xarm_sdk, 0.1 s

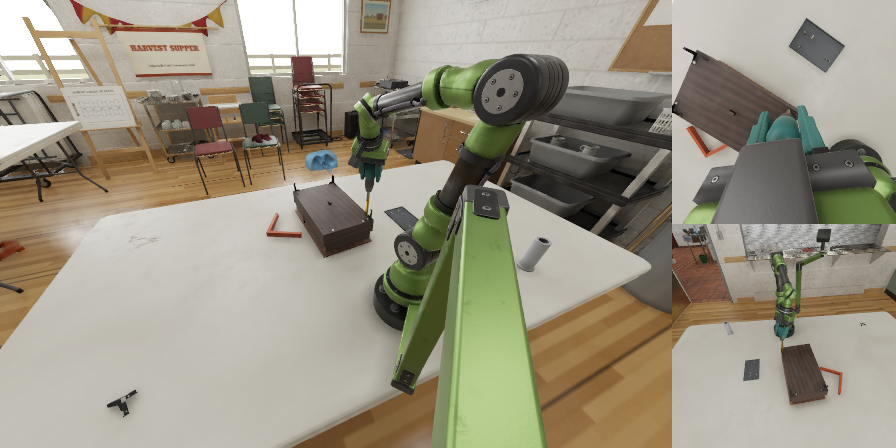R 192 -232 248, 2 -38 -92, -100 -4 0, 39. Camera 16 421 561, 33 -73 -60, -91 -41 0
arm.set_servo_cartesian([191.6, -232.5, 248.4, -179.9, -22.3, -87.8])
arm.set_gripper_position(348)

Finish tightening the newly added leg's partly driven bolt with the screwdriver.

arm.set_servo_cartesian([190.9, -232.3, 245.5, -180.1, -22.2, -87.9])
arm.set_gripper_position(258)
